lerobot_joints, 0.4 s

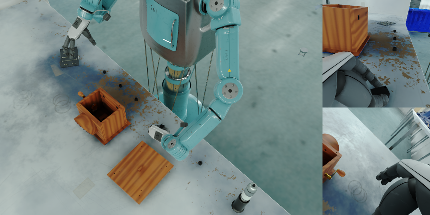R joints 41 20 -32 129 17 -115 42, 450 -144 262, 0 0 -100, 100 0 0, 96, tips 15 -12 123, 21 106 124, 4 106 125. L joints 37 42 -54 55 117 -78 -58, 361 256 16, -61 -36 -71, -52 86 0, 4, tips 16 -33 123, 16 -61 124, 7 -45 63. Torso joints 344. Base. Camera 803 726 1042, -41 -43 -80, -74 68 1
{"right_j1.pos": 40.5, "right_j2.pos": 19.8, "right_j3.pos": -32.0, "right_j4.pos": 128.9, "right_j5.pos": 17.3, "right_j6.pos": -115.4, "right_j7.pos": 41.6, "right_grip.pos": 100, "right_thumb_x.pos": 15.0, "right_thumb_y.pos": -11.9, "right_thumb_z.pos": 123.1, "right_index_x.pos": 21.2, "right_index_y.pos": 105.6, "right_index_z.pos": 124.3, "right_middle_x.pos": 4.0, "right_middle_y.pos": 106.2, "right_middle_z.pos": 125.3, "left_j1.pos": 37.4, "left_j2.pos": 42.3, "left_j3.pos": -53.6, "left_j4.pos": 55.5, "left_j5.pos": 117.4, "left_j6.pos": -78.1, "left_j7.pos": -57.7, "left_grip.pos": 5, "left_thumb_x.pos": 16.1, "left_thumb_y.pos": -33.3, "left_thumb_z.pos": 123.5, "left_index_x.pos": 16.4, "left_index_y.pos": -60.9, "left_index_z.pos": 124.3, "left_middle_x.pos": 6.6, "left_middle_y.pos": -44.7, "left_middle_z.pos": 62.8, "t1.pos": 344.0, "forward.pos": 0.0, "left.pos": 0.0, "turn_left.pos": 0.0}

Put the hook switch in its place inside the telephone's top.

{"right_j1.pos": 40.6, "right_j2.pos": 19.8, "right_j3.pos": -32.0, "right_j4.pos": 128.8, "right_j5.pos": 17.3, "right_j6.pos": -115.4, "right_j7.pos": 41.6, "right_grip.pos": 100, "right_thumb_x.pos": 15.0, "right_thumb_y.pos": -11.9, "right_thumb_z.pos": 123.1, "right_index_x.pos": 21.2, "right_index_y.pos": 105.6, "right_index_z.pos": 124.3, "right_middle_x.pos": 4.0, "right_middle_y.pos": 106.1, "right_middle_z.pos": 125.3, "left_j1.pos": 36.4, "left_j2.pos": 42.3, "left_j3.pos": -53.2, "left_j4.pos": 55.3, "left_j5.pos": 117.5, "left_j6.pos": -76.6, "left_j7.pos": -57.9, "left_grip.pos": 0, "left_thumb_x.pos": 17.3, "left_thumb_y.pos": -42.2, "left_thumb_z.pos": 120.6, "left_index_x.pos": 16.4, "left_index_y.pos": -52.8, "left_index_z.pos": 122.3, "left_middle_x.pos": 6.5, "left_middle_y.pos": -44.6, "left_middle_z.pos": 63.0, "t1.pos": 343.9, "forward.pos": 0.0, "left.pos": 0.0, "turn_left.pos": 0.0}
